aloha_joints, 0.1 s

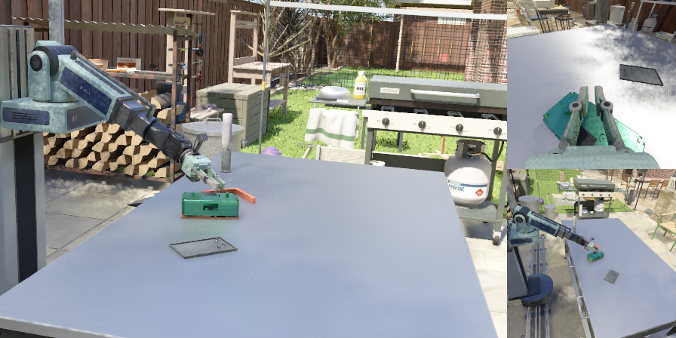R joints 13 65 40 40 -103 -22 -73, 697 -239 102, 77 -55 -32, -56 -82 7, 11. Torso joints 675. Base. Camera 1143 -1906 555, -20 95 -23, 98 21 5
[0.235, 1.130, 0.040, 0.040, -1.803, -0.390, -1.269, 0.12, 0.675, 0.000, 0.000, 0.000]

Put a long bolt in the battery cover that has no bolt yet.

[0.277, 1.200, 0.050, 0.050, -1.196, -0.405, -1.839, 0.12, 0.675, 0.000, 0.000, 0.000]
